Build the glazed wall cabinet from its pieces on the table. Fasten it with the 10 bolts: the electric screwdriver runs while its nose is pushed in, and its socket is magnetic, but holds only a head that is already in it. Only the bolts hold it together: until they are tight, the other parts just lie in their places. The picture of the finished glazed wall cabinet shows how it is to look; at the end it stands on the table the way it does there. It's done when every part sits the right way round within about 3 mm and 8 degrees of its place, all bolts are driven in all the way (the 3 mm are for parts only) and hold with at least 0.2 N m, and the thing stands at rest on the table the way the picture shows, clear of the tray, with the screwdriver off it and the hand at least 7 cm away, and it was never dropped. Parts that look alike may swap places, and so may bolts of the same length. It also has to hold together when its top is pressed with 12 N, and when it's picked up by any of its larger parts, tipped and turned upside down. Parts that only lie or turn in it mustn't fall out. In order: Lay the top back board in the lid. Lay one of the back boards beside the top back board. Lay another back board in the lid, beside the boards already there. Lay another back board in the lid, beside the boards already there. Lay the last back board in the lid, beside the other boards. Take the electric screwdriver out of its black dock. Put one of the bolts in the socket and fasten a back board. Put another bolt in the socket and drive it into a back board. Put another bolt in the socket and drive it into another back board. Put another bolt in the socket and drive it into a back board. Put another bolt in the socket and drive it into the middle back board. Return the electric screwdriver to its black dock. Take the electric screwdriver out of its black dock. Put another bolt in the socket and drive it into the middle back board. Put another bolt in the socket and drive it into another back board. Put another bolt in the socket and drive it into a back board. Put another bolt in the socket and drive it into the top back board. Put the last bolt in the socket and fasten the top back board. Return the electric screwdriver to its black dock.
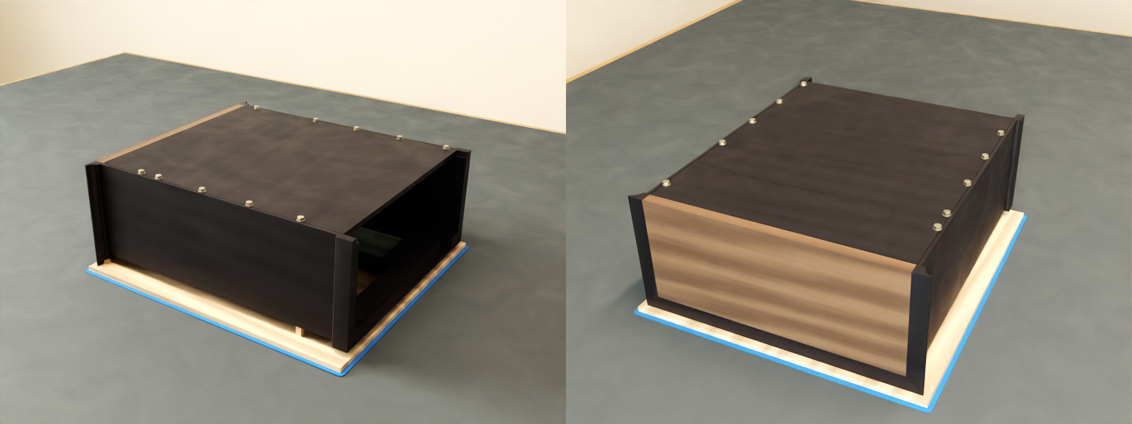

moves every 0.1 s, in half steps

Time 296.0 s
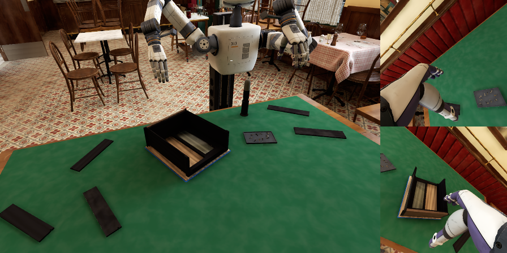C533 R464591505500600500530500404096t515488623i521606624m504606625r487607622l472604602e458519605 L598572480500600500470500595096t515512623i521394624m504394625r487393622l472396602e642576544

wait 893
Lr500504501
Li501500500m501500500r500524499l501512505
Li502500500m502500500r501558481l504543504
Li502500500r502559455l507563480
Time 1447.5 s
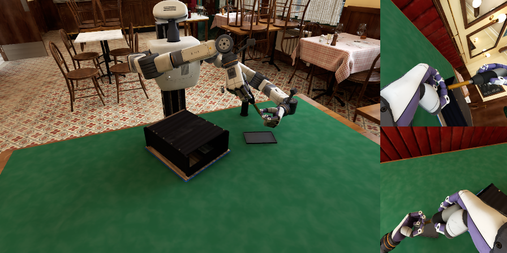C533 R556600464556581519479536409026t516523624i523563626m506565625r490543556l478542551e455575489 L573630470401488493495486599000t518461606i520449608m507455564r490458557l479459552e601634578

L496498499
R499498502m500488495 L496498501e492512500
L498498501499500498500
L500498500500502494500e495506496
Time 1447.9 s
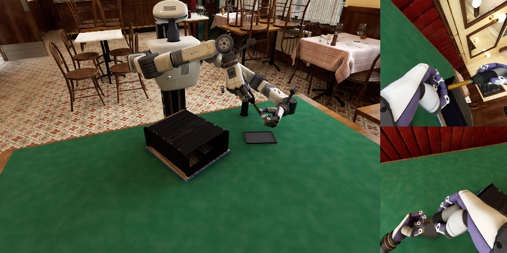C533 R556600464556581519479536409026t516523624i523563626m507565626r490543556l478542551e455575489 L573630470401489493495486599000t518461606i520449608m507455564r490458557l479459552e600636578

L500498500500502485500
L500498500501504477500
L501496502501504471500
L504496501502506467500
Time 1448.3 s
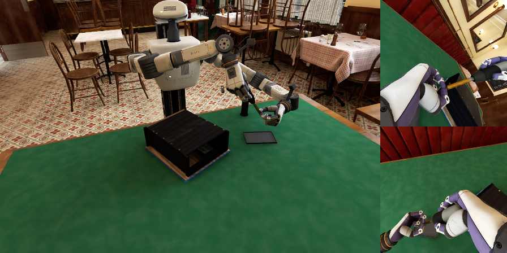C533 R556600464556581519479536409026t516523624i523563625m507565626r490543556l478542551e455575489 L573630470400504496495486599000t518461606i520449608m507455564r490458557l479459552e601633577

L504496501502506465500
L502496501502506465500
L502494501502506467500
L502494501501506469500
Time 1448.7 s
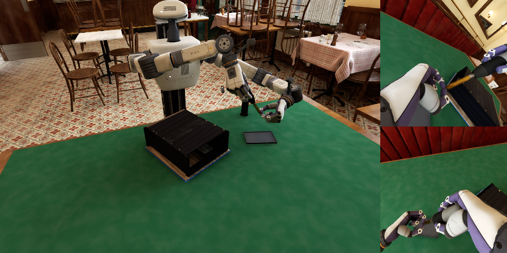C533 R556600464556581519479536409026t516523624i523563625m507565626r490543556l478542551e455575489 L573630470403525500496486599000t518461606i520449608m507455564r490458557l479459552e604626575

R500498500504504501500e501488504 L502494501499502470500
R500498500510514503500e507476511 L502496501497498474500
R499496502506510502500e501470509 L500496500498498485500
R499498502496494499500e487474502 L500498500501504496500
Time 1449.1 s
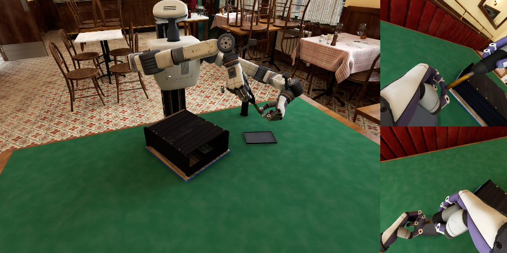C533 R556600464556581519474538411026t516523624i523563626m507565626r490543556l478542551e456571491 L574630470409541500494487599000t518461606i520449608m507455564r490458557l479459552e605622575

R498498501489482496500 L498500499505508506500
R498500499487478496500 L499500498507510511500
L498498499504504507500
R499498502502502501500e499494502 L499498502499498504500
